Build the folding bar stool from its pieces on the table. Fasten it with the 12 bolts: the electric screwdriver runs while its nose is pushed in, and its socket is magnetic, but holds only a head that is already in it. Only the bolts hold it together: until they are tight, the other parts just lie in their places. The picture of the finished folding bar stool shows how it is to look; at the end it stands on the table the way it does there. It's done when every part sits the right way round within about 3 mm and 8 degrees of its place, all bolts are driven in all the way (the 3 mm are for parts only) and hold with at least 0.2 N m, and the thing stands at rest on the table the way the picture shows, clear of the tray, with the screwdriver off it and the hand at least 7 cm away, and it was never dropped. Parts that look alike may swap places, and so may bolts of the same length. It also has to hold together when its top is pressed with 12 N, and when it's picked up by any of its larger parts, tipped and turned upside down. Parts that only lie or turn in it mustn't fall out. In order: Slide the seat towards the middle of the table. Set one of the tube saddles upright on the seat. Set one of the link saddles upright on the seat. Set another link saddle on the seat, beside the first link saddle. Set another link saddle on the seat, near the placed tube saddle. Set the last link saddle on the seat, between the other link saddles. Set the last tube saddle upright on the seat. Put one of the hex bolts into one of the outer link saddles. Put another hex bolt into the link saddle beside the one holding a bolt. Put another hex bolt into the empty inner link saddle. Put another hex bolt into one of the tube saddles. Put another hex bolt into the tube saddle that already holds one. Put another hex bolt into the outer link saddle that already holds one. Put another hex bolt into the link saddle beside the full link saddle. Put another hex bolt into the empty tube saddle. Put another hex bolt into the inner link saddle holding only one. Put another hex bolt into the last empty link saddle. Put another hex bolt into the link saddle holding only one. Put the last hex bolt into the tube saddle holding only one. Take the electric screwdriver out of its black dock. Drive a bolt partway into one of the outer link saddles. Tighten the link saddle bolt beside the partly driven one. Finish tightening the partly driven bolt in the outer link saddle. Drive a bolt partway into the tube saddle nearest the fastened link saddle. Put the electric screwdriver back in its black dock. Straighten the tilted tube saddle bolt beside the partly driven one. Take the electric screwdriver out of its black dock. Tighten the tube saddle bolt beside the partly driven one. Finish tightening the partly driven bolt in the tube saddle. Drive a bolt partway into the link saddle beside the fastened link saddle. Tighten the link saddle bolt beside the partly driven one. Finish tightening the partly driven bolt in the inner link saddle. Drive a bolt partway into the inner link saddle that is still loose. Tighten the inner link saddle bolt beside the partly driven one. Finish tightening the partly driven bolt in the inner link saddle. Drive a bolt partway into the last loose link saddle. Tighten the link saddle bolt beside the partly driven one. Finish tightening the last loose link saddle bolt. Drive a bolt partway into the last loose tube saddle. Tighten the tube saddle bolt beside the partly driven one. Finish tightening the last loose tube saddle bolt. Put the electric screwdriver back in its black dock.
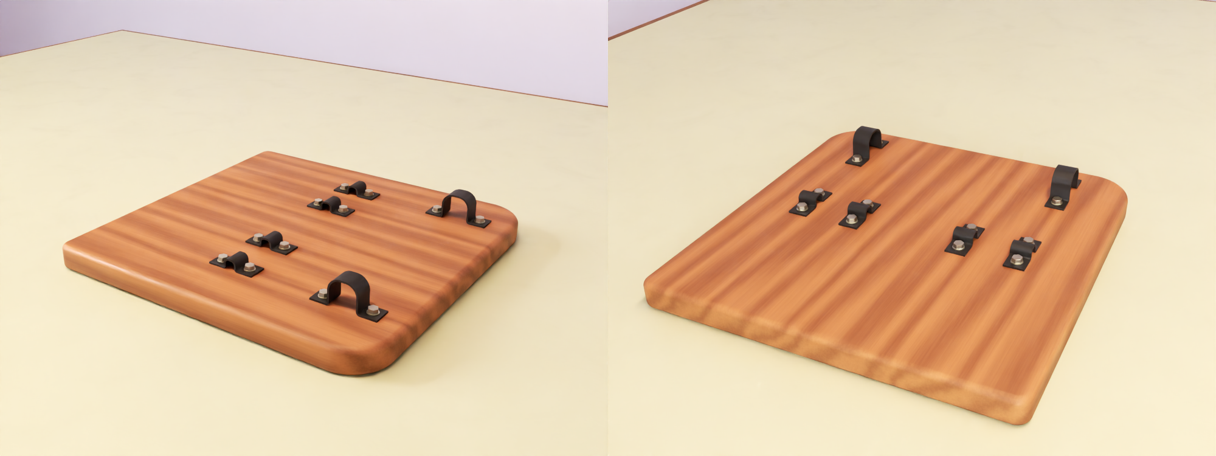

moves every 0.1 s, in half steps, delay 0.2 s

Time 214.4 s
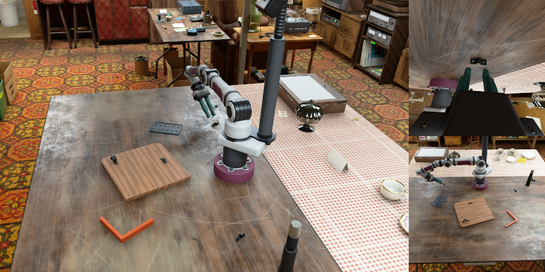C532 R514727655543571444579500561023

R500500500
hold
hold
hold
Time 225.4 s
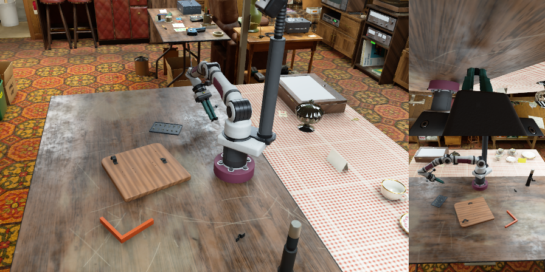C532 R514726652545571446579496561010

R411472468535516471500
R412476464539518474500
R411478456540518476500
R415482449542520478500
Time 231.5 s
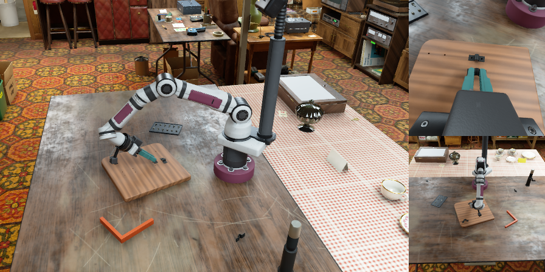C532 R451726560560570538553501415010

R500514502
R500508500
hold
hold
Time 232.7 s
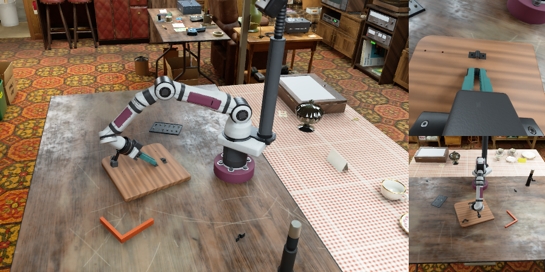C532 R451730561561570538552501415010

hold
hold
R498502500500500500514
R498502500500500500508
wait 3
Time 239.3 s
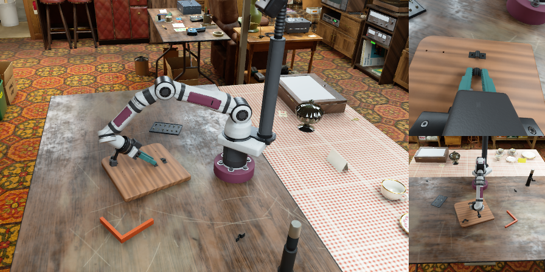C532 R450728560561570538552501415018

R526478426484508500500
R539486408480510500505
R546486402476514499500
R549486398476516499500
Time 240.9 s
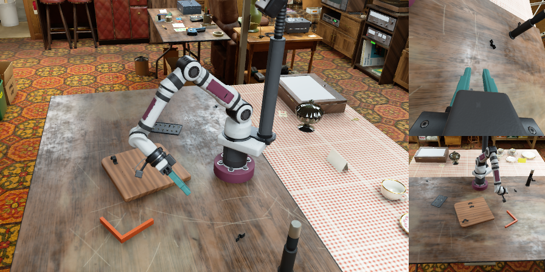C532 R491710488568568471506456410023

R578488423501546478500
R580498434508550475500
R579512448516554473500
R575532467524554473500
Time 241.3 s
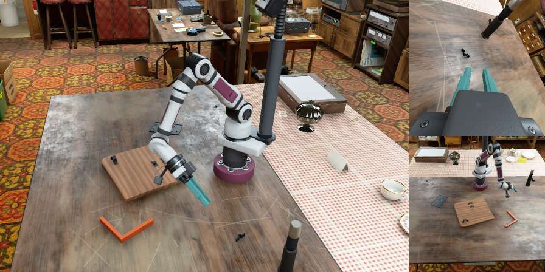C532 R508707471565558451475456414023

R566552488533552472500
R556566506536548475500
R547574520537540481500
R535570520529526488500
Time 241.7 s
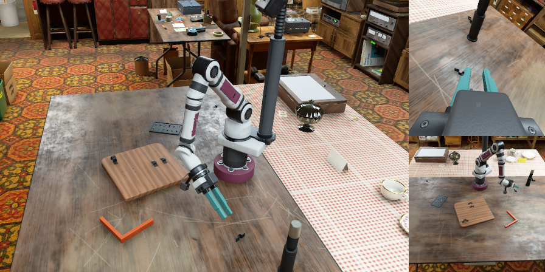C532 R523715465555557440437481424023

R523558509518514494500
R512538501509506496500
R504518499
hold
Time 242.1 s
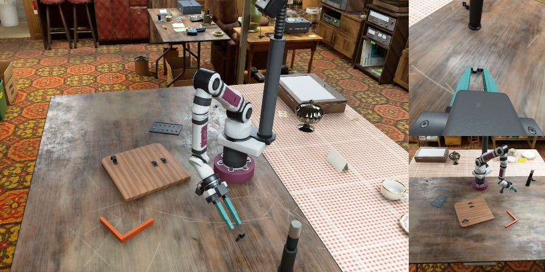C532 R530728468550563441424499435023

hold
hold
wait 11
R505508497
R510516494
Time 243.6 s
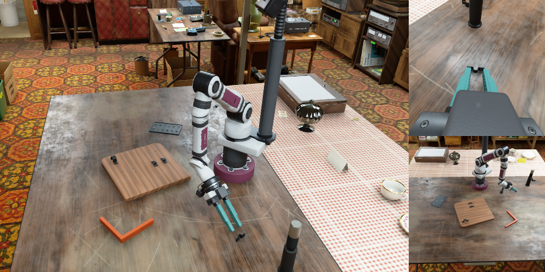C532 R530729468550564442424500435023

R510522492500502502500
R508522490
R508520492498502500500
R506516493
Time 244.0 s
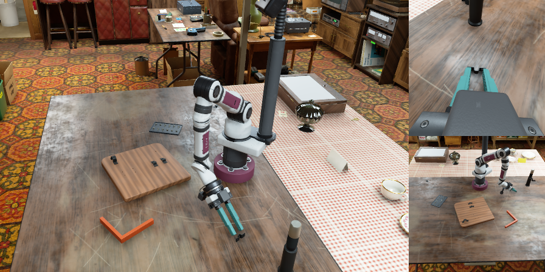C532 R532733466550564441424500435023

R503508497500500500500
hold
hold
hold
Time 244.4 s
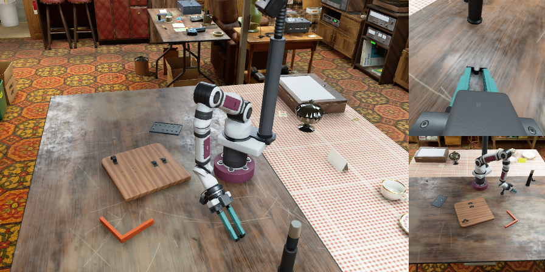C532 R533735465550563441424500436023

hold
hold
hold
R500502502
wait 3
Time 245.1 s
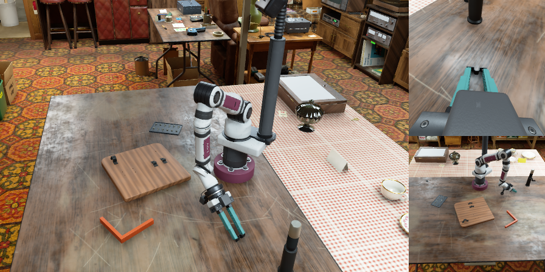C532 R533736465550564441424500436023

hold
hold
R500500500500500500483
hold
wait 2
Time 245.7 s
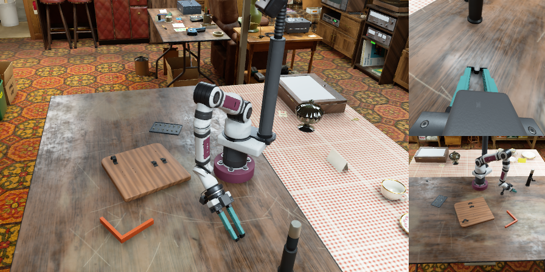C532 R533736465550564441424500436023

hold
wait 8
R500492500
R502480500
R502478500
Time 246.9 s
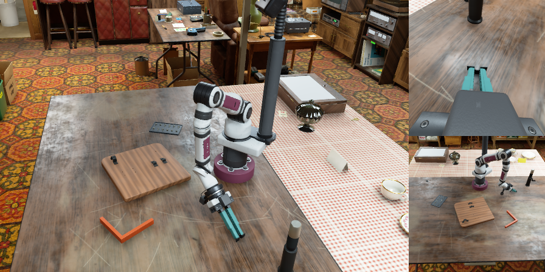C532 R533736465550563441424500436010

hold
hold
hold
hold
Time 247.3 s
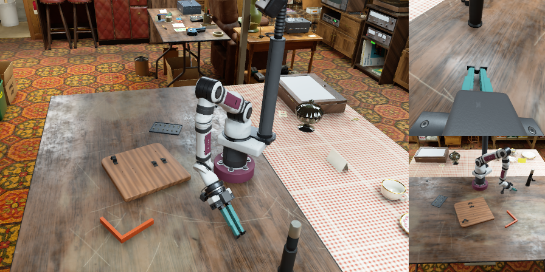C532 R533732465550564441424500436010

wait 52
R500494500
R500486500
R494474499497500503500
R482462496494498507500
R459458493488496518500
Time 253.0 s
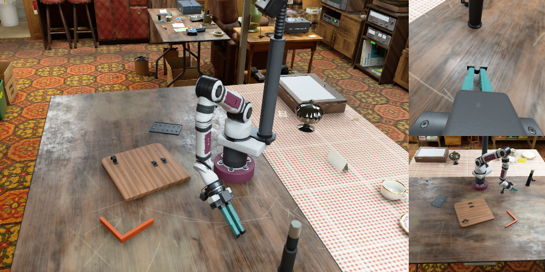C532 R533731465549564441423499436010

R430460491479494532500
R408464490474494543500
R395466493473494549500
R390468498476494552500
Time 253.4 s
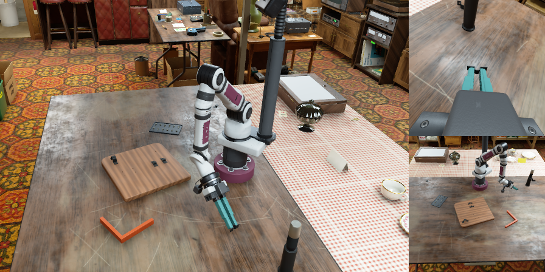C532 R525723464543564436426484434010

R390470507482494553500
R393472513486494554500
R393474520488494555500
R396476528492494556500
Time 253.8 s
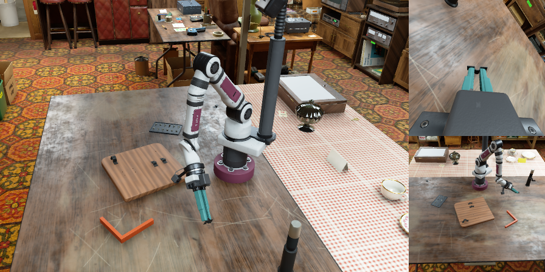C532 R502716464523564427443448436010

R396476537498494557500
R396480545502494556500
R397486551505496552500
R399490558509496551500
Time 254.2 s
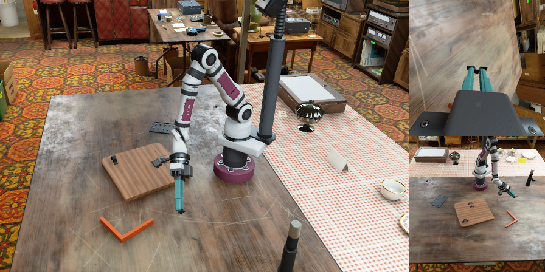C532 R480710469502564423471427438010

R406490563513494552500
R413492569518494549500
R414496575521494545500
R417502580523494544500
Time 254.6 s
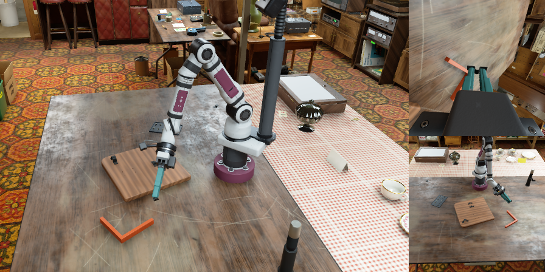C532 R459708481481565426502425434010

R426506586528494541500
R435510592531494537500
R442514598531494535500
R449518601534492532500
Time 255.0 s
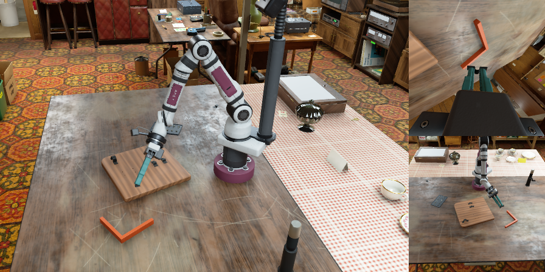C532 R442707498464567435527441424010

R456522605535492528500
R462526606536492522500
R468528608539492519500
R475532603537490516500
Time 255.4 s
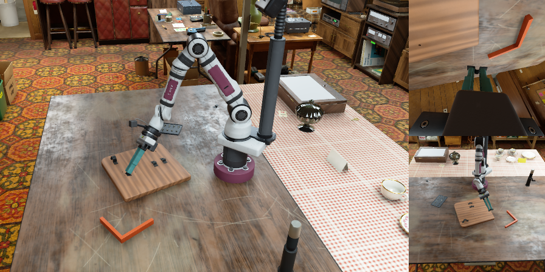C532 R431710519452570448544467416010

R486542591532490511500
R495548569525494506500
R502550539516498503500
R502540517
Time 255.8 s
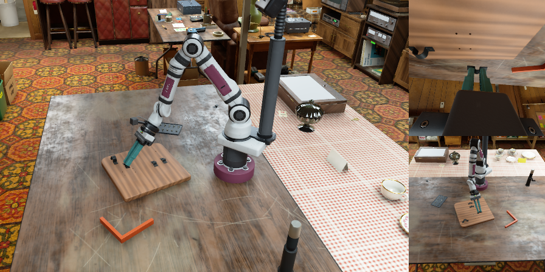C532 R426717539447575461552493415010

R503522505
hold
R500500500
hold
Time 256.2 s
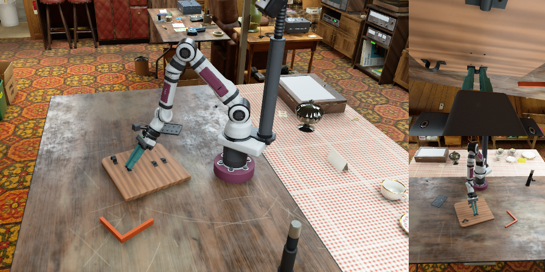C532 R426725545446577466553500415010

hold
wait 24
R498502500
R489504494
R480506489500500498500
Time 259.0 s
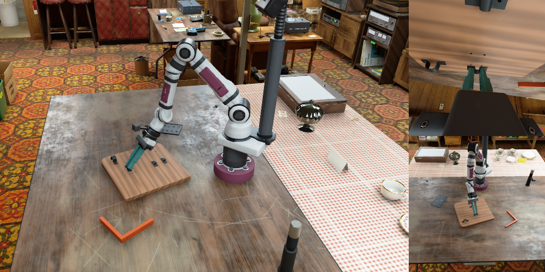C532 R426725545446577466553500415010

R478510487
R480516489
R488518491
R495516495
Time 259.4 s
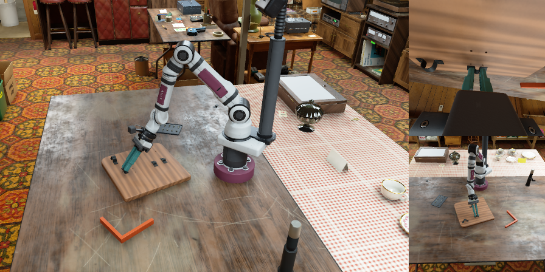C532 R422727542447578466553500415010

R498508500
hold
hold
hold
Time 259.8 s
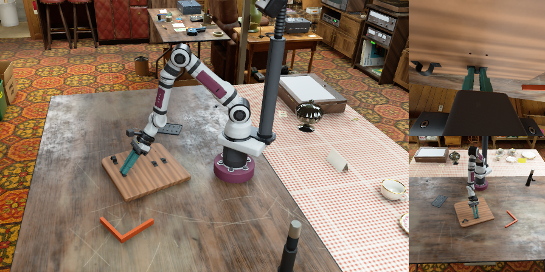C532 R421729542447578466553500415010

hold
hold
R500500502
R501500504
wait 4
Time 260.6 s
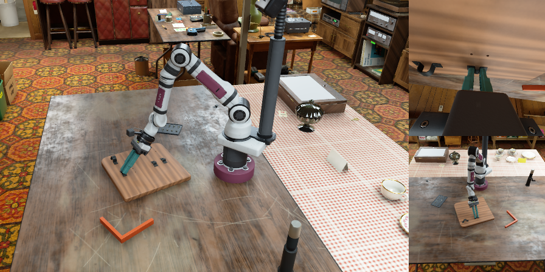C532 R421729542447578466553500415010

hold
R500500500500500500515
R500500500500500500508
hold
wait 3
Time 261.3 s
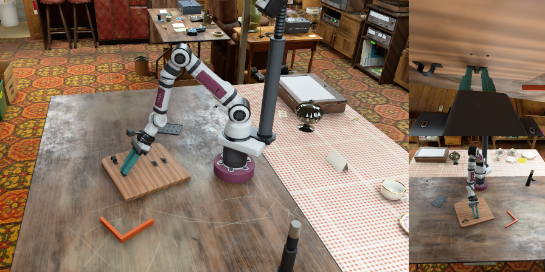C532 R421729542447578466553500415018

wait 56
R500498500
R503490503
R504480509
R500470520503496503500
R492466537508492508500
R478472563515488516500
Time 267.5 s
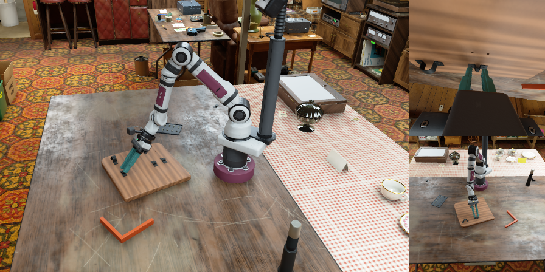C532 R421727543447578466553500415018

R466480583522484521535
R463486594526482522500
R468488599528482522500
R475488605530482521500
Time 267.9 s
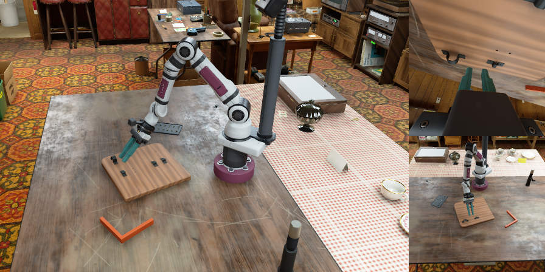C532 R417721555442575469559514421018

R478488608533484519500
R486490612533484519500
R492490613533484517500
R498488610535486516500
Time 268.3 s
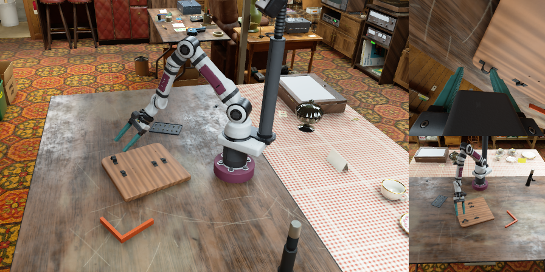C532 R412718576434571476566538435053

R505490610536486514500
R513490609534486512500
R521492611535486510500
R527494610537486508500
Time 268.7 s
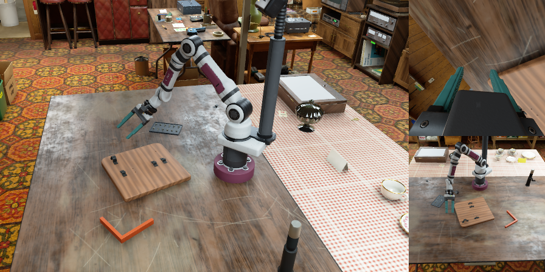C532 R411716599428568484566559455053

R532496607538488506500
R537498604536488504500
R541500603536488504500
R550500601536488502500
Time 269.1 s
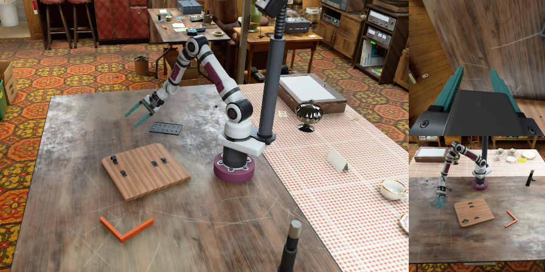C532 R417715622425566493566572479053

R555498596534488501500
R559500593535488499500
R562504591535488498500
R565506588533488497500
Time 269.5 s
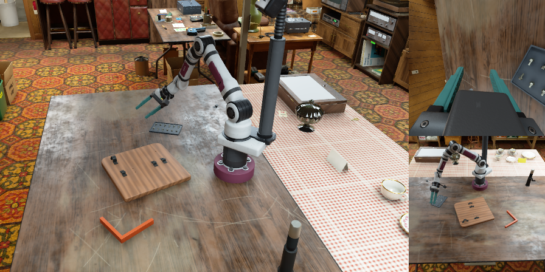C532 R427714643424565502565576504053

R568506582534488495500
R573506579534490493500
R577506576532490493500
R580508573530488492500
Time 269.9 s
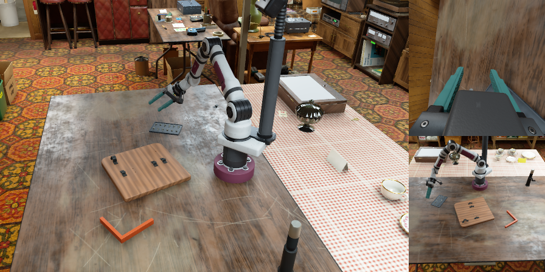C532 R441716661424565510565571528053

R583508569531488490500
R588508564531490488500
R591508561531490488500
R594508557529490488500
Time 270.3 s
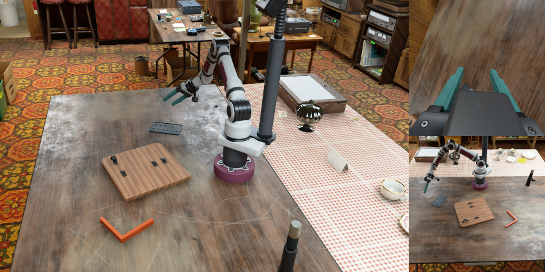C532 R457717676426565518564559549053

R597508552527490488500
R600510547528488486500
R601510543528488486500
R601510534526490483500
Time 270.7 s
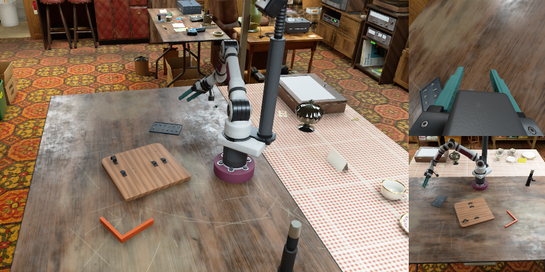C532 R477719688430566526564542565053

R600512528524490483500
R601512526522490482500
R599514524522488482500
R594518521520490484500
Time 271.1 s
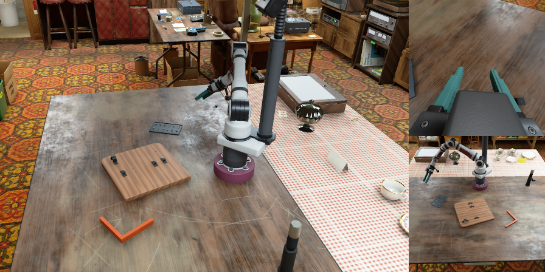C532 R499721696434568533561522576053

R580522518518492485500
R550530515511494488500
R522536513506498493500
R505524507503500497500
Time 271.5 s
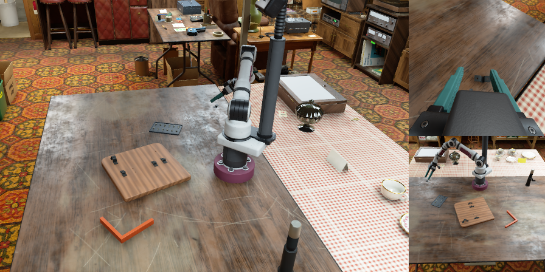C532 R518724700439570538556504583053

R502508502
hold
hold
hold
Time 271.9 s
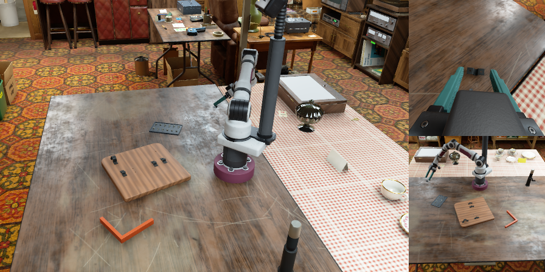C532 R521729702441570539555499584053

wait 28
R496506501
R491516502
R489522502
R491522502
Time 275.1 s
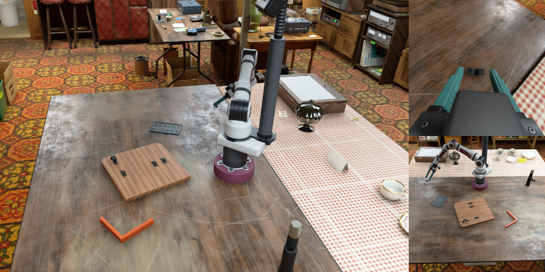C532 R521730702441571539555499584053

R493520503
R495516505
R497510503
hold
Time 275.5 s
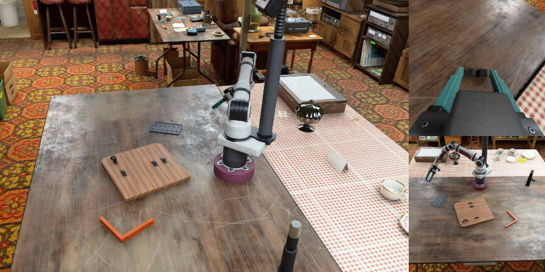C532 R519735703441571539555500584053

hold
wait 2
R500500500500500502479
hold
hold
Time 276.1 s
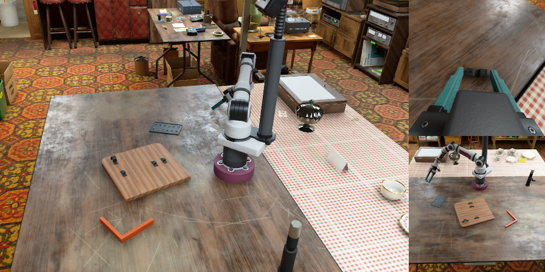C532 R519736703441570539555499583053

hold
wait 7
R500492500
R500478500
R502478500
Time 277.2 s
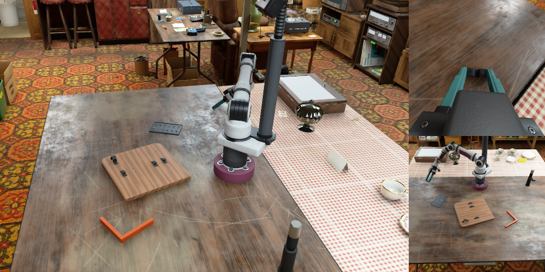C532 R519736703440570539555500583040

hold
R500498500
hold
hold
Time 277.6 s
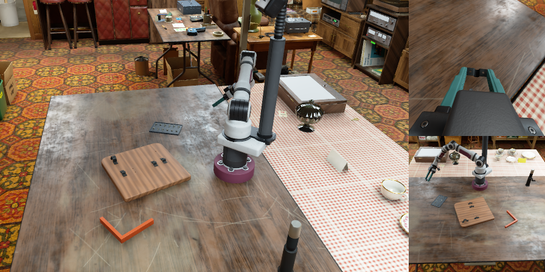C532 R519732703440570539555500583040

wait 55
R500494500
R500484498
R495470497
R480458496498500502500
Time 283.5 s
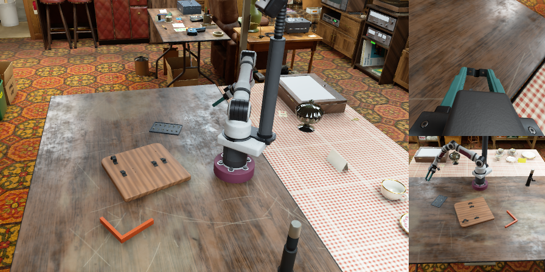C532 R519731703440570539555500583040

R458454487491500504500
R430456472484500509500
R412460460481500510500
R406466455477500511500
